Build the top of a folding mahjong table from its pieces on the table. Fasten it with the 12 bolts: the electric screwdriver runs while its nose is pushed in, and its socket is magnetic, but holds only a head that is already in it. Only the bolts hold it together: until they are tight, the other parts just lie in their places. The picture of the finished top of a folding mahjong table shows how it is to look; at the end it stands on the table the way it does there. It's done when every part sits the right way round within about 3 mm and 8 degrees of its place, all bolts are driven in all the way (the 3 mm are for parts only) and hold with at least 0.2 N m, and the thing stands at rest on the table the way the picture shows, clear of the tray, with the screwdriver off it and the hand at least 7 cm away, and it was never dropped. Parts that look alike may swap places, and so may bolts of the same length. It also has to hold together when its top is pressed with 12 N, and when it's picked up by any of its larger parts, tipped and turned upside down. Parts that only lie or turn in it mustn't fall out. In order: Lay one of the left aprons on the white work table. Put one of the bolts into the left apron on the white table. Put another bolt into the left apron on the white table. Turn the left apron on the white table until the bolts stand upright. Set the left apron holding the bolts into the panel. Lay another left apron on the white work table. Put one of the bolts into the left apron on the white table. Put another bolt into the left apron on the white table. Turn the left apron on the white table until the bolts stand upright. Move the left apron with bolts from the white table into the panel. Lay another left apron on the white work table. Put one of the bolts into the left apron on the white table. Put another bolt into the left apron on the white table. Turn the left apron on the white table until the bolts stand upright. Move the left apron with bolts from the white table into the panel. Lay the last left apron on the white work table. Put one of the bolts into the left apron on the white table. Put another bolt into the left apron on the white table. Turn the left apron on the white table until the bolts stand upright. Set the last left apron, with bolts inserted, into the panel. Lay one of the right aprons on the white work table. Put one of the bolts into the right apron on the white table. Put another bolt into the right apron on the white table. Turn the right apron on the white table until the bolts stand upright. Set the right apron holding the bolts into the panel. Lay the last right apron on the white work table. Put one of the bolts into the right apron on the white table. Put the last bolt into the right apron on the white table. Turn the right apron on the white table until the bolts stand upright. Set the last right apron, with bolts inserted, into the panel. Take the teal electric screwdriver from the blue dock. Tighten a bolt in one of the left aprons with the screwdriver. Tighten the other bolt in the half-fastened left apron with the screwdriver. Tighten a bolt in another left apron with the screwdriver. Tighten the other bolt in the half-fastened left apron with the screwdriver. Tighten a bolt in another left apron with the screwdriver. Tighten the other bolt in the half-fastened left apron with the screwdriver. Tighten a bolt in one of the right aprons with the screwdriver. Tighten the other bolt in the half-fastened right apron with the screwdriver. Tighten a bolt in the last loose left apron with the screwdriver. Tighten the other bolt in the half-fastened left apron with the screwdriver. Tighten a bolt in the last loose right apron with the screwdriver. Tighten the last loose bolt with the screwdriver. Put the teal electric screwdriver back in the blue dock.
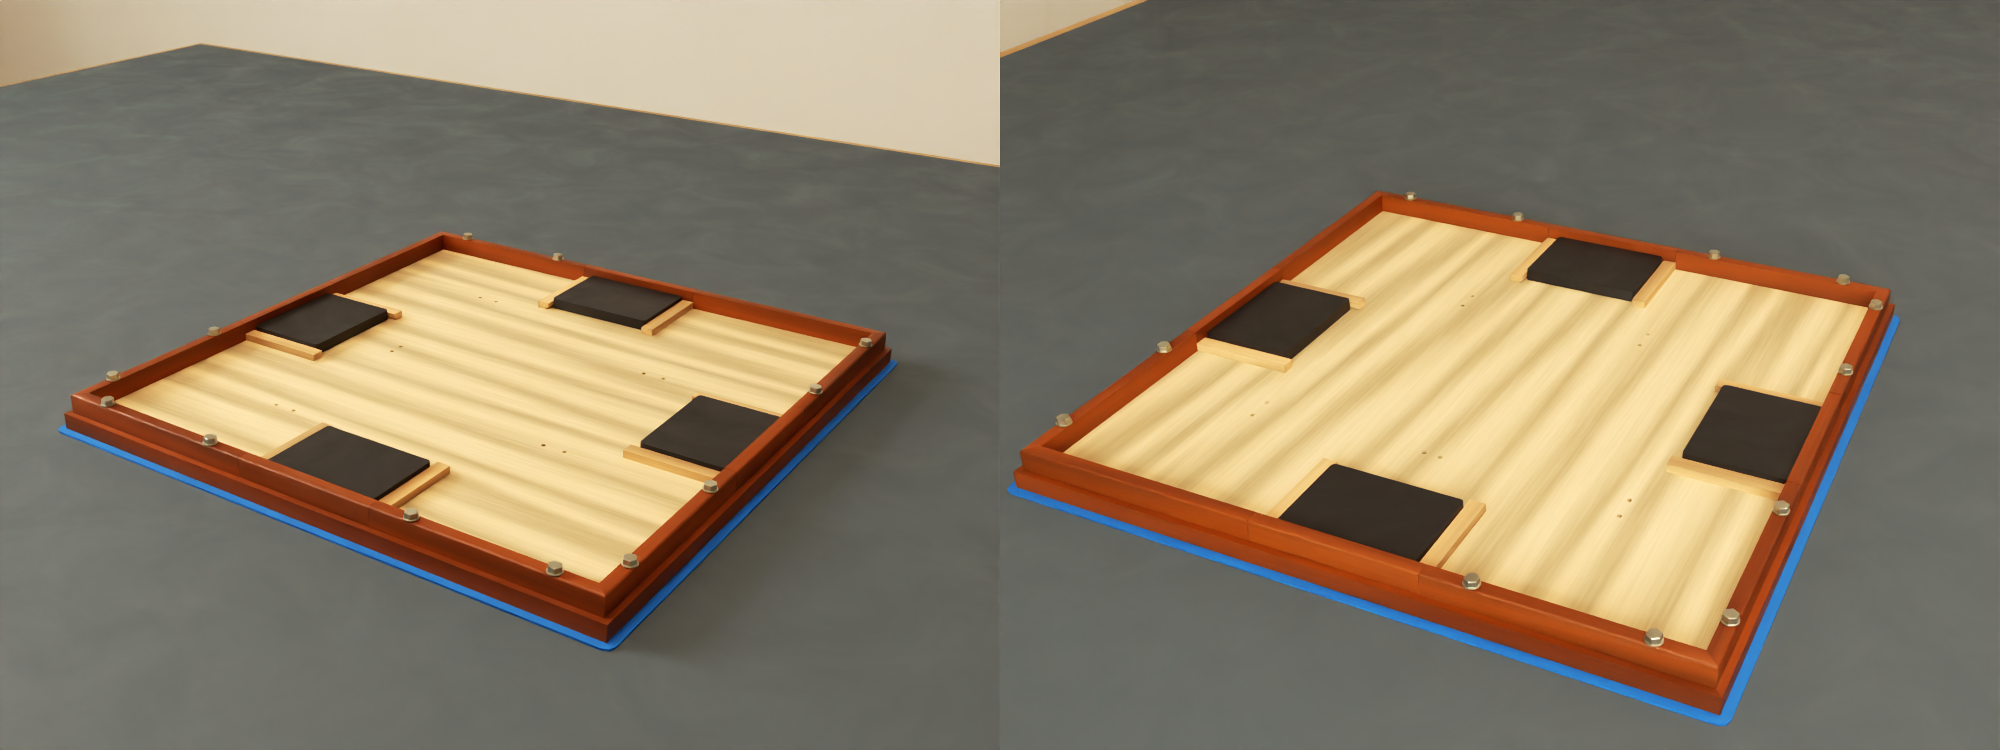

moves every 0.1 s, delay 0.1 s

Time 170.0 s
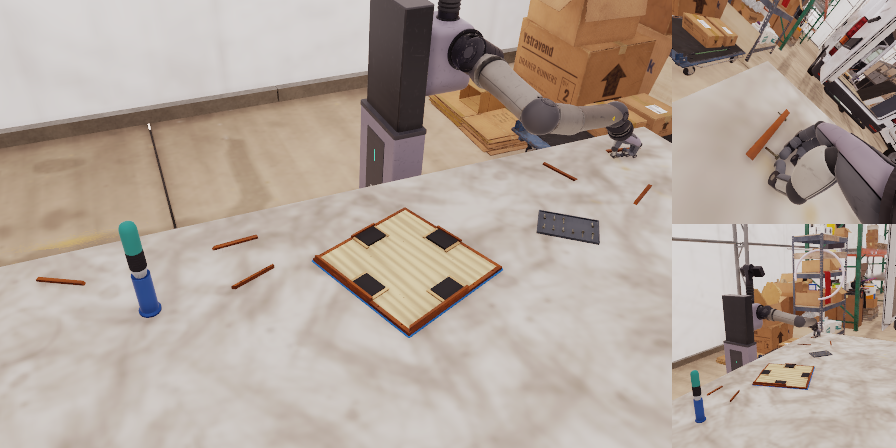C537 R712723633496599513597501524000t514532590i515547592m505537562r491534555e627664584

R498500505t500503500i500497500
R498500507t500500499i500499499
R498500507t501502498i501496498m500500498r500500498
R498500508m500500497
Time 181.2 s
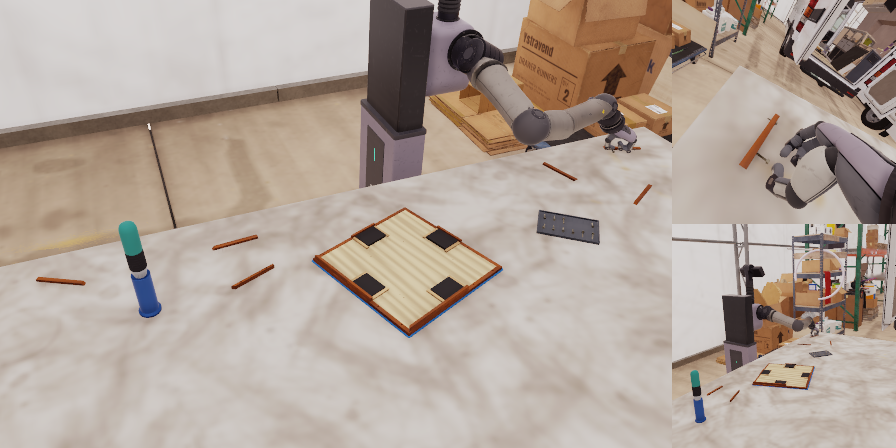C537 R709719637501597525600501493004t514527591i515551592m505536562r492534555e623671584

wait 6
R500500502
R500502507
R500505511499501500500e511484500
R501509512
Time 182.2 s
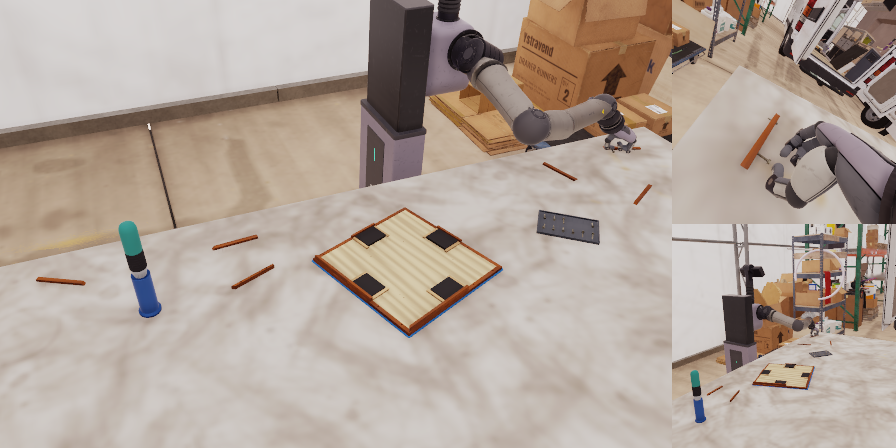C537 R709720638501597525600501493004t514527591i515551592m505536562r492534555e625669584

R500511509500501500500e515477501
R500510505
R499507503
R500503501
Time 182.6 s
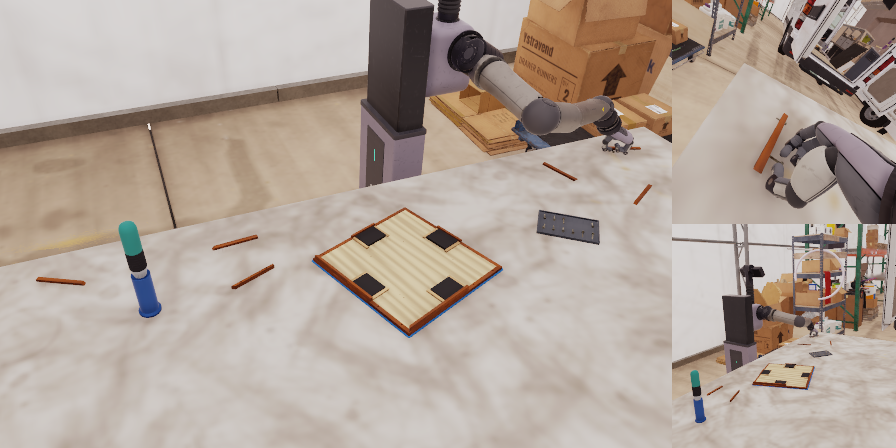C537 R709723640501597525600501492004t514527591i515551592m505536562r492534555e628663584

hold
hold
Ri499501500
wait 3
R500502501
hold
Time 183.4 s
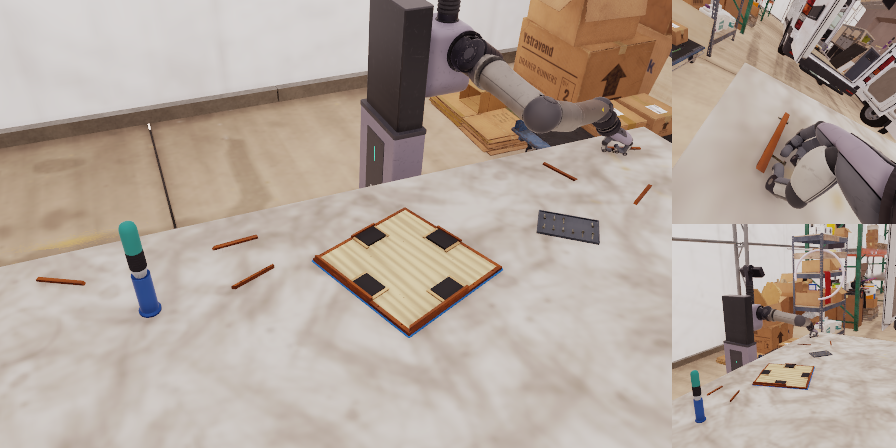C537 R709723640502597525600501492004t514527590i515552591m505536562r492534555e629663584

hold
R500501500t500501500i500499500
Rt501503499i501497499m500500498r500500499
Rt501506498i501494498m500500497r500500497
R499500501t501506498
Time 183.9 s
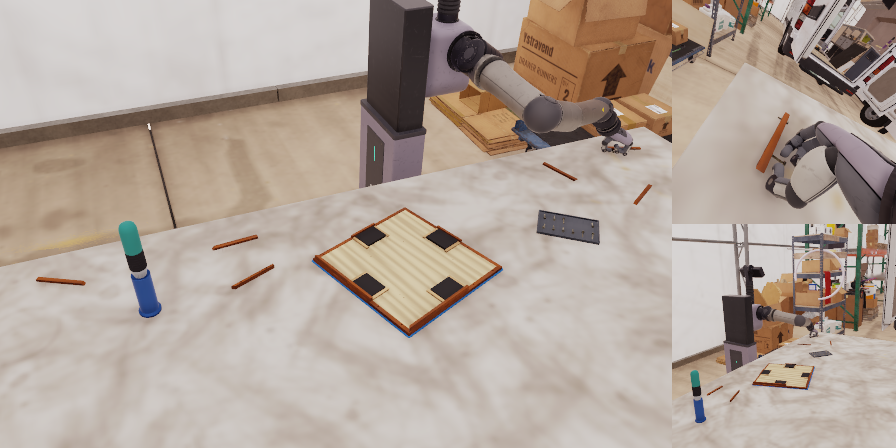C537 R709724640501597525600501492002t515528589i515550591m505536561r492534555e629663584

R499500501i500496498m500500497
Rt500503499i500497499m500500497r500500498
Rt500503500r500500498
R500500501t500502500i500498500m500500497r500500498
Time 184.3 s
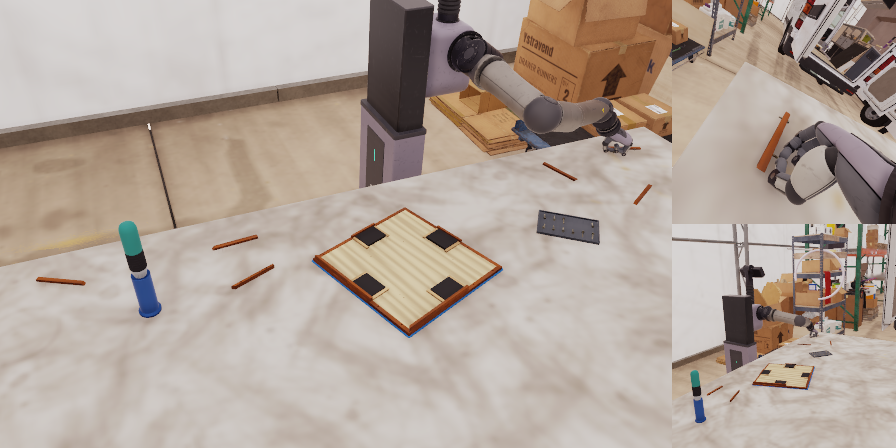C537 R709724640501597525600501492000t515533588i516545589m505536557r492534552e629663584

Rr500500498
Rt500501500i500499500m500500498r500500498
Rt500500501i500500501m500501499r500501499
R500501500t500499501m500501501r500501500
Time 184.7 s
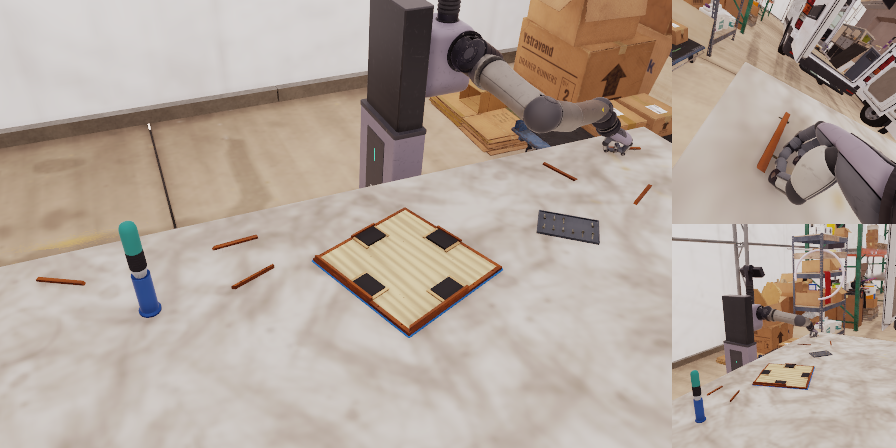C537 R709724640501597525600501492000t515533589i516545590m505536555r492534549e629663584

Ri500501501m500500502r500500502
Rm500500503
Rt499499501m500500503r500499503
hold
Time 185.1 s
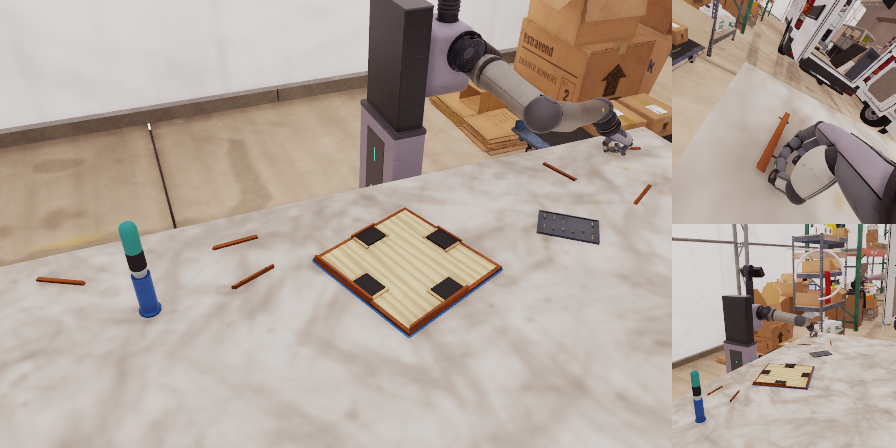C537 R709724640502597525600501492000t516533589i516545590m505537557r492534551e629663584

R500500501t500499500m500500501r500500501
Rt499498501i499501501
R500501501i500497501m500500504r500500503
hold
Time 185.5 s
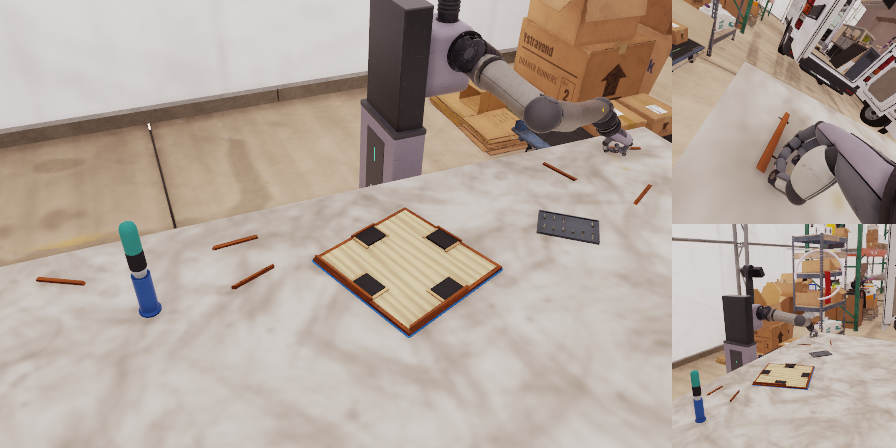C537 R709724640501597525600501492000t515532589i516545591m505537559r492534553e629662584

Rt500500501i500501501
Rt500503499i500500499m499500500
Rt500505498i500497498m500500497r500500497
Rt500505498i501496498
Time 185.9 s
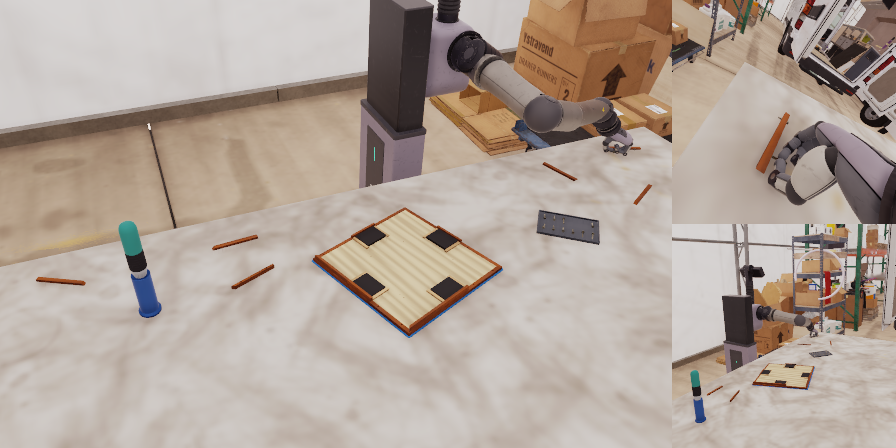C537 R709724640502597525600501492000t515533589i516544590m505537561r492534555e629662584

Rt500502499i500498499m500500497
Rm500500497r500500498
R499500500e502493500
R499499500m500500498r500501498
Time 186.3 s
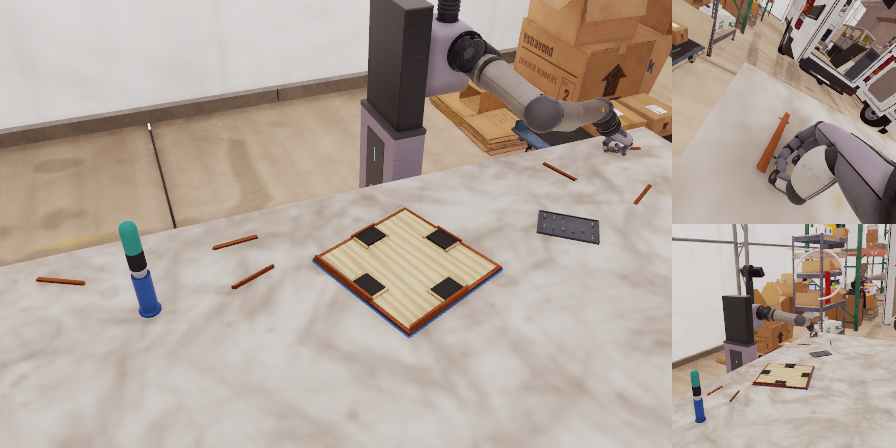C537 R709724640501597525600501492000t515533589i516544590m505537557r492534551e629662584

R499496501
R500494501
R500492501t500503499i500497499
R500493501t500504499m500500499r500500499
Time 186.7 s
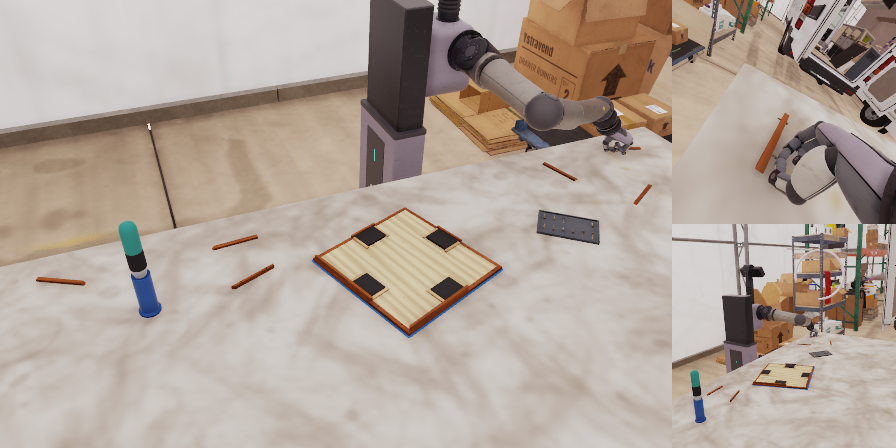C537 R709722640501597525600501492000t515533589i516544591m505537556r492535550e629661584

R500494501t501505498i501496498m500501498r500501498
Ri501495498
Rt501505497i501495497m500500498r500501498
Rm500500498
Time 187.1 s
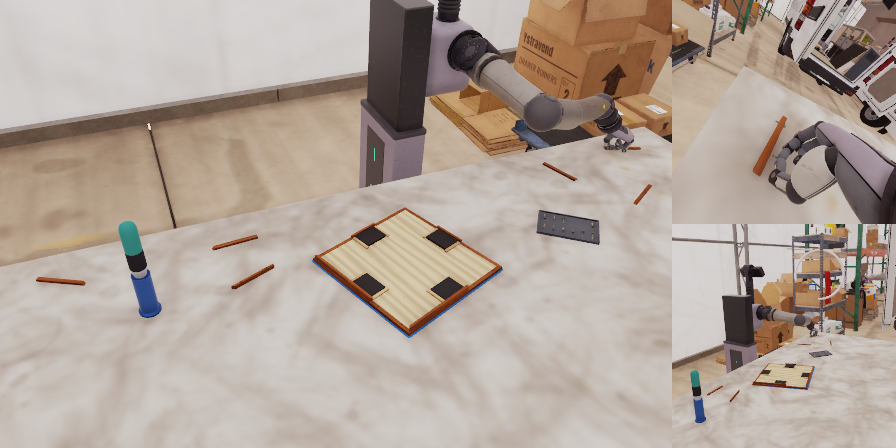C537 R709721640501597525600501492000t515533590i516544591m505538554r492536548e628661584

hold
hold
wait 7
R499498501t500505498i501496498
R499494500499500500500t500504498i501497498
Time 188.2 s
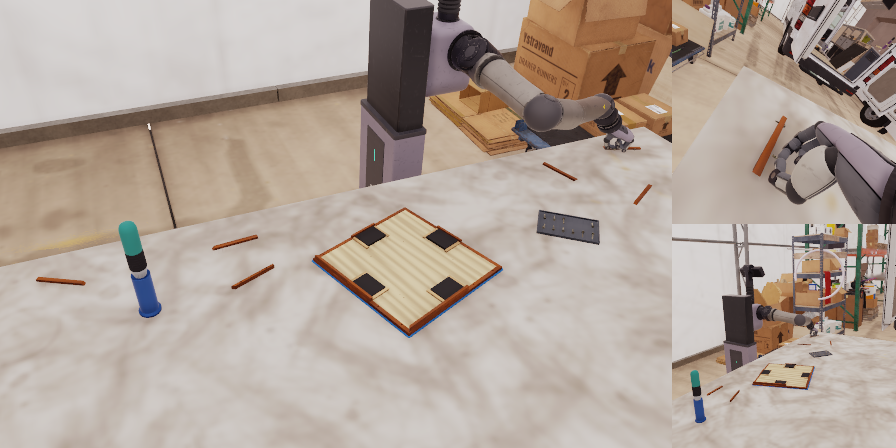C537 R709721640501597525600501492000t515533590i516544591m505538553r492536547e628661584

R499490498497498501500t500503499
R499489495493494501500i500498499m500500501r500500501
R498493494491492501500t500502499m500500502r500499501
R498502496491492500500r500499502
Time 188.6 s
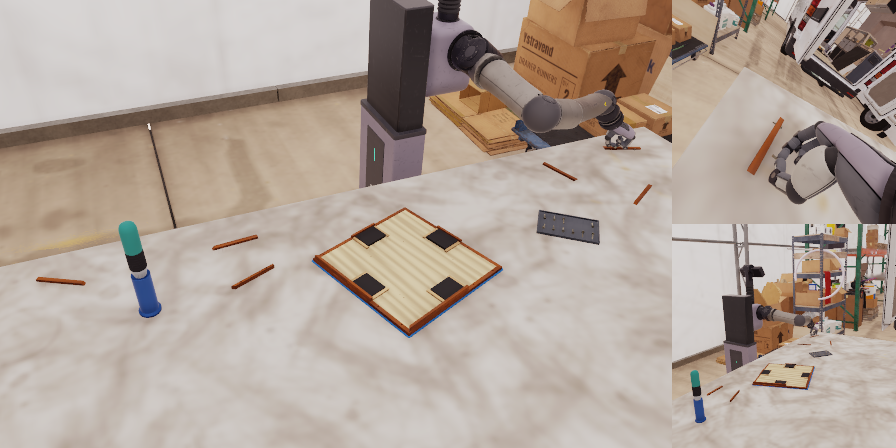C537 R709718639500598519600501497000t515533590i516544591m505538554r492536548e628662584

R498509499493494500500m500500502
R499512502
R500510503m500499502r500500501
R500506502i500499499
